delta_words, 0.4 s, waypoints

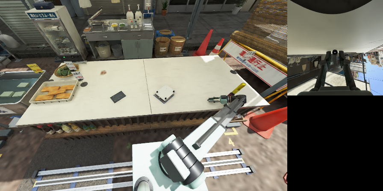R 705 830 580, -76 55 35, -42 0 -91, 24. Base. Head -5 52. Camera 852, 0 79 61, 100 0 0

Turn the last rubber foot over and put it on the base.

R right 2 down 1 near 1 tipaway 3 tipleft 6 B500500500
